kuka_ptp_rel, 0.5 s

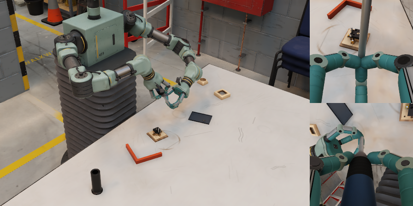R joints 89 34 -86 111 -107 72 19, 475 -11 215, 8 53 -85, -79 -49 -37, 24, tips 0 -21 145, 17 9 144, -17 10 145. L joints 50 43 -64 96 -81 58 -140, 485 55 101, 1 -88 -47, -86 -24 44, 0, tips 0 7 134, 7 -4 134, -6 -4 133. Torso joints 339. Base. Camera 1404 -1256 1204, -51 65 -56, 78 62 2

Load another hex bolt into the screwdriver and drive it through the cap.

R: GRIP(8.7)
L: PTP_REL {A1 0.08, A2 0.39, A3 0.13, A4 0.32, A5 0.13, A6 0.17, A7 0.03}
